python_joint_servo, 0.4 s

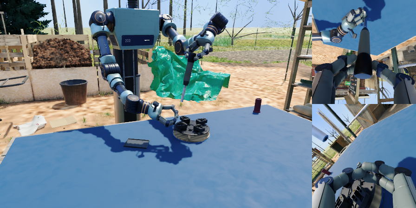R joints 25 -1 50 84 -47 31, 678 -55 896, 63 74 -24, 50 -62 -60, 0, tips 0 -6 129, 12 5 130, -12 5 129. L joints 57 -6 65 44 -102 -147, 673 16 1177, 13 -73 -67, 98 19 -2, 26, tips 0 22 145, 12 -21 146, -12 -21 146. Torso joints 796. Base. Camera 1463 -621 1289, -83 47 -32, 49 87 0
right.servo_j([0.429, -0.016, 0.879, 1.459, -0.826, 0.533])
right.gripper.move(0.000)
right.move_thumb(0.000, -0.006, 0.129)
right.move_index(0.012, 0.005, 0.130)
right.move_middle(-0.012, 0.005, 0.129)
left.servo_j([0.995, -0.100, 1.130, 0.777, -1.782, -2.562])
left.gripper.move(0.026)
left.move_thumb(0.000, 0.022, 0.145)
left.move_index(0.012, -0.021, 0.146)
left.move_middle(-0.012, -0.021, 0.146)
torso.move(0.796)
base.move(0.000, 0.000, 0.000)

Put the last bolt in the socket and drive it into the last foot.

right.servo_j([0.421, -0.015, 0.870, 1.571, -0.774, 0.382])
right.gripper.move(0.001)
right.move_thumb(0.000, -0.003, 0.127)
right.move_index(0.012, 0.002, 0.129)
left.servo_j([1.000, -0.102, 1.122, 0.795, -1.777, -2.576])
left.gripper.move(0.011)
left.move_thumb(0.000, 0.001, 0.136)
left.move_index(0.012, -0.004, 0.139)
left.move_middle(-0.012, -0.003, 0.140)
